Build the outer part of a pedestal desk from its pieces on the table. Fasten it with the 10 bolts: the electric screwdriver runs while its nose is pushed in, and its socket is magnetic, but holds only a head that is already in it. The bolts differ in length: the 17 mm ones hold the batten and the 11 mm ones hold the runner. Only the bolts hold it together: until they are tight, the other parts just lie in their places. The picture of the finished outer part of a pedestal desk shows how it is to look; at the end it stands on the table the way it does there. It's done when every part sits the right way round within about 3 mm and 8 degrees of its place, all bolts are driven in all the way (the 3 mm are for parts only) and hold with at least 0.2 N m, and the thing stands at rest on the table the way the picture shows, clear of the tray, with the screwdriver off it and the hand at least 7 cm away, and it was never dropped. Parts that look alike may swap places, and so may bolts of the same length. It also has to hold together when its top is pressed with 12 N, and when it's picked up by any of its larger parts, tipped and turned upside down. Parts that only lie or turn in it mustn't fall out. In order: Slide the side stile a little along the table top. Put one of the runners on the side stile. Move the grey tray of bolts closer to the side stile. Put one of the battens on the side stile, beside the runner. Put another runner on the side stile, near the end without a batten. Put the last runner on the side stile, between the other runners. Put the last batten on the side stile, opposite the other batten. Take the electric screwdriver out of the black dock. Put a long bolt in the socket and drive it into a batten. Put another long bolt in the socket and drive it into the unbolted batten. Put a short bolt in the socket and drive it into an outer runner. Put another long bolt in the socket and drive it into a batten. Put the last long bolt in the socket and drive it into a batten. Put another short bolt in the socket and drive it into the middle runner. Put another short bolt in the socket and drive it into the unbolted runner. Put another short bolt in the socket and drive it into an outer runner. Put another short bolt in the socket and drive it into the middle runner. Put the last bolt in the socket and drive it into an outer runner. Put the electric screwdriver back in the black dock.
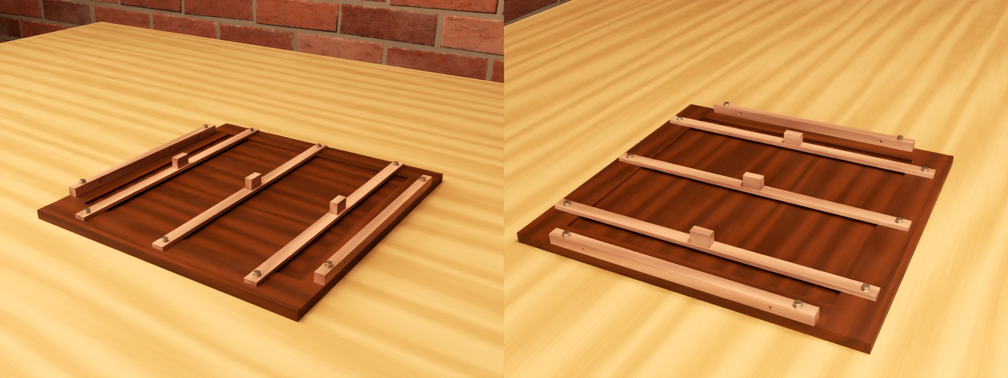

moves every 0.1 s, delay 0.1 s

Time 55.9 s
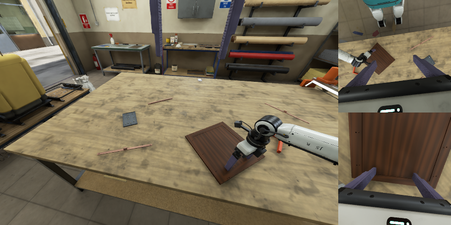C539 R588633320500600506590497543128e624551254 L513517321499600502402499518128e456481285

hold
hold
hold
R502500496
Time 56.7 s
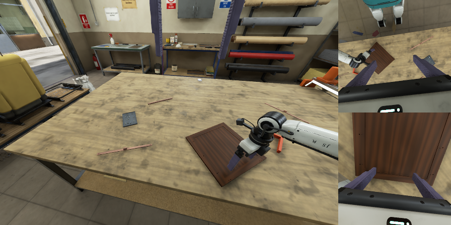C539 R588627319501600505590497544128e624549254 L513517321499600502402499518128e456481285

R499481501
hold
hold
hold
hold
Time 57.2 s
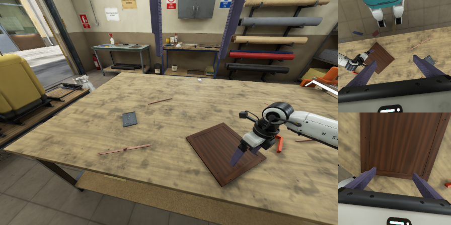C539 R588619319501600504590497543128e625545254 L513517321499600502402499518128e456481285

R500500500
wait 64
L497504501500498500496
L491513503500493499500
L483523505500487497487
L476532507500482496500
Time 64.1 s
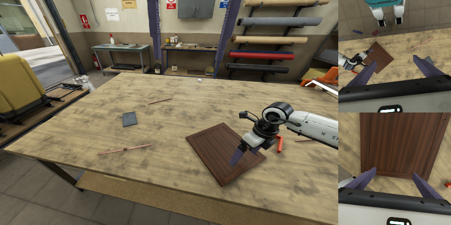C539 R588619319501600504590497544128e624545254 L511520322499600502401499513128e452482286

L473538508500479496485
L474540508499478496500
L474540508499478495492e458511501
L472539507499478495500
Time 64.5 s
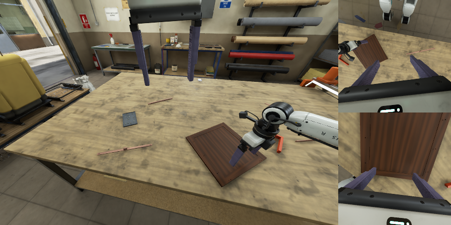C539 R588619319501600504590497544128e625545254 L500536325505600503402505482107e431485289

L471538507498478496492
L472539509498478496500
L472541509498478496491e466516496
L472541508497479495500
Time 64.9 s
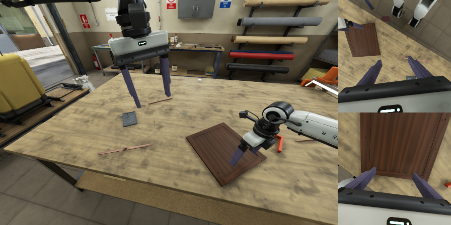C539 R588619319501600504590497544128e625545254 L487553328511599503414511450091e414491289

L472540507497479495492
L473540509497478496500e472518494
L473538510497478496492
L473538508496479495500
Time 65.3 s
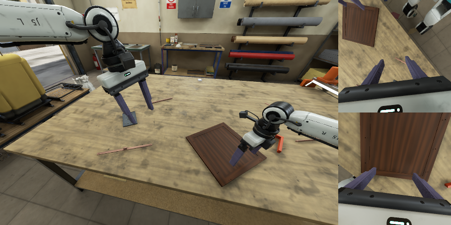C539 R588619319501600504590497544128e625545254 L476570330516599503433514427074e400500286

L472538508496479495492e472532493
L470538509496479495500e472538493
L470538508495479495492
L471537508495479495500e480529488
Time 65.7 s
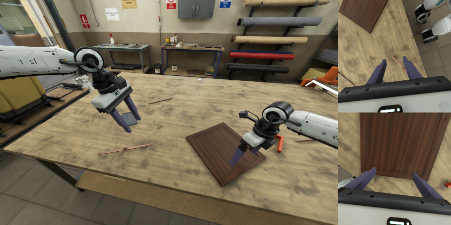C539 R588619319501600504590497544128e625545254 L463587333523597504462513408058e388513283

Re500498501 L472537508495479495491
L473537508495479495500
L474538508495479495493
L475541507494480495500e490523492
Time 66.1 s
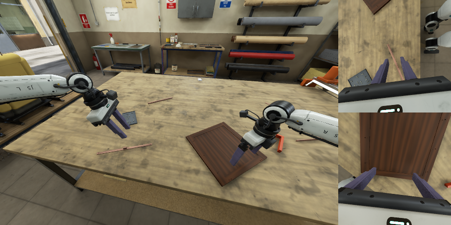C539 R588618319501600504590497544128e625543254 L449605337530595505499505400041e380524278

L479539505495485497500
L489531503498493499500
L498519501
R500500500 L500508500
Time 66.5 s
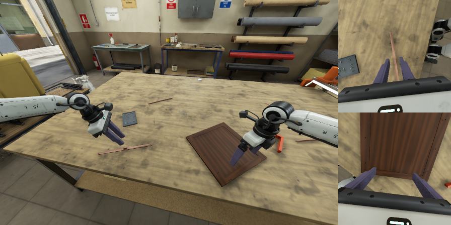C539 R588619319501600504590497544128e625544254 L441622338534594505521498402034e378532276

hold
L500500500
hold
hold
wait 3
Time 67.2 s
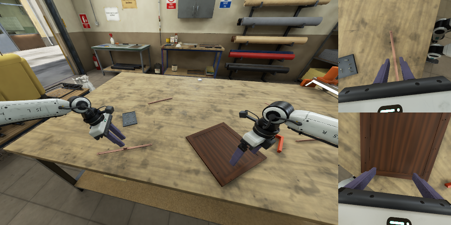C539 R588619319501600504590497544128e625544254 L441624338534594505521498402034e378533277

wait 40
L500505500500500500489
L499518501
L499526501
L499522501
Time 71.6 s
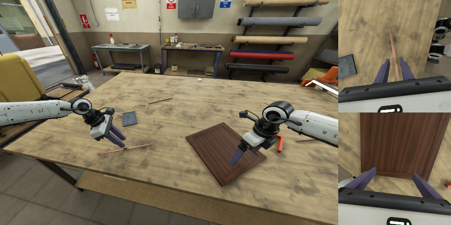C539 R588619319501600504590497544128e624544254 L441628339534594505521498402034e378534278

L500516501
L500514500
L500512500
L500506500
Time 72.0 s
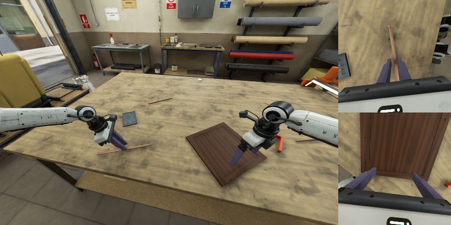C539 R588619319501600504590497544128e624544254 L441637339534594505521498402023e380536280

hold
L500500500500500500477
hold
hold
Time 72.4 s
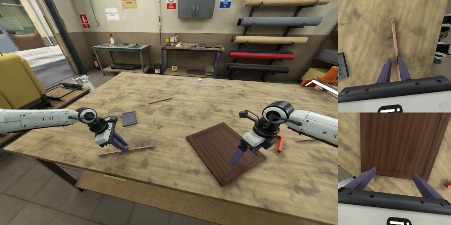C539 R588619319501600504590497544128e625544254 L441638339534594505521498402023e380536280

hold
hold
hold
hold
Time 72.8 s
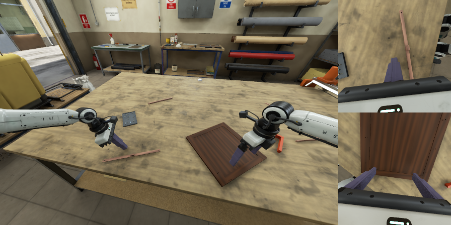C539 R588619319501600504590497544128e625544254 L441638339534594505521498402000e380536280

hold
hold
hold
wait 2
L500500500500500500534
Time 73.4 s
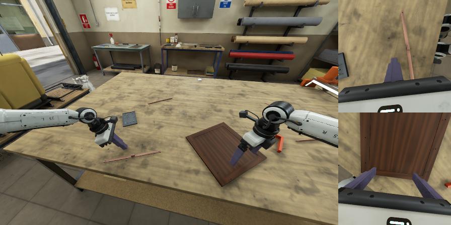C539 R588619319501600504590497544128e625544254 L441638339534594505521498402000e380536280

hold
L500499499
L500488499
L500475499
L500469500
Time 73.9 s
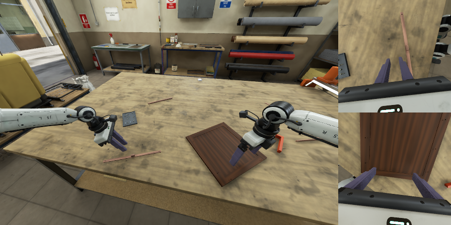C539 R588619319501600504590497544128e625544254 L441634339534594505521498402034e380536279

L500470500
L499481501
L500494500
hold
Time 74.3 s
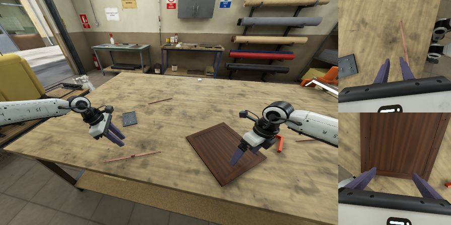C539 R588619319501600504590497544128e624544254 L441624339534594506521498402034e377533276

hold
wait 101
L502501499500500500494
L514506490
L527513479500500500489
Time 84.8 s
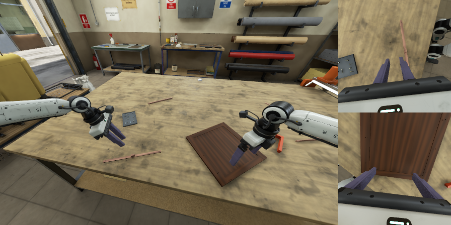C539 R588619319501600504590497544128e625544254 L442625338534594505521498402034e378533276

L530517476
L525519479
L516517487
L507514494
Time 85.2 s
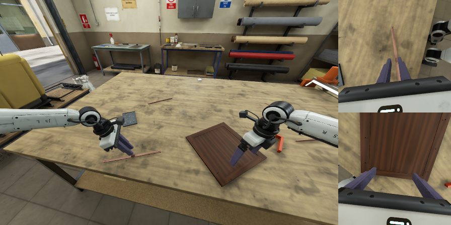C539 R588619319501600504590497544128e624544254 L454632329534594505521498402023e379535279

L502513498
L501514499
L500509500
hold
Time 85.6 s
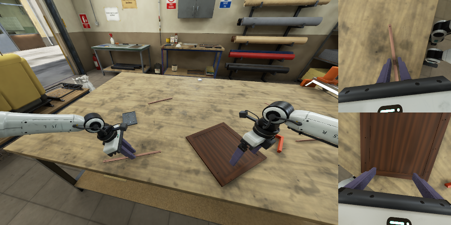C539 R588619319501600504590497544128e625544254 L455638328534594505521498402023e381536281

hold
L500500500500500500477
hold
hold
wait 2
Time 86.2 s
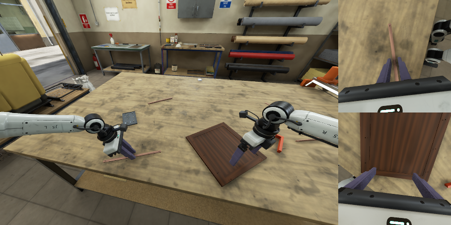C539 R588619319501600504590497544128e625544254 L455638328534594505521498402023e381537281

hold
hold
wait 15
L500499500
L502493502
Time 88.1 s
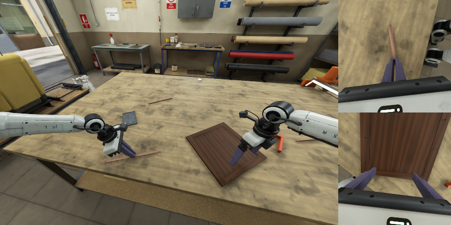C539 R588619319501600504590497544128e625544254 L455638328534594505521498402007e381537281

L505486504
L514484510500497500500
L524485518500493500500
L534488524500490501500
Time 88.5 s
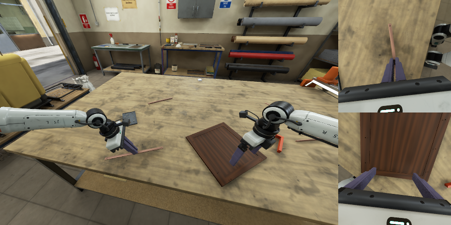C539 R588619319501600504590497544128e625544254 L459633331534594507524498403007e382535283

L540492525500488501500
L542494526500487500500
L541495528500488500500
L541494528501488500500
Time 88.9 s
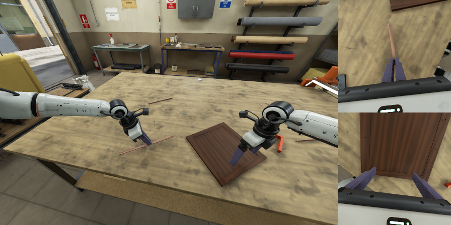C539 R588619319501600504590497544128e624544254 L475629341531594511540497408007e396533296

L542495527501488500500
L542496527501488499500
L541497527501488499500e544498516
L541495527501488499500
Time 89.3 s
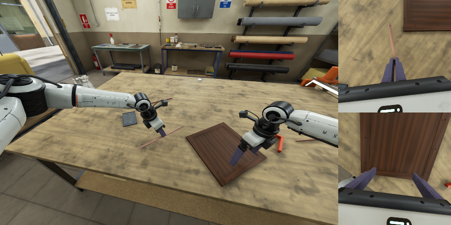C539 R588619319501600504590497544128e624544254 L496627355528594517558497418007e415533306

L539494526502488499500
L532496522502491499500
L524498517501493500500
L512499509
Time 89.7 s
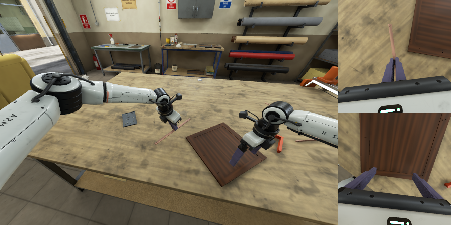C539 R588619319501600504590497544128e624544254 L512626365526594522570498428007e434534311

L504499503
hold
L499500500
hold
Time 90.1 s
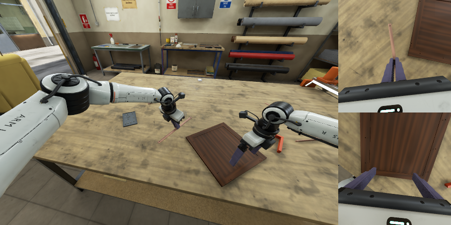C539 R588619319501600504590497544128e625544254 L514625367525594523571498430007e438534311

B504500500
B516500500
B529500500
B533500500
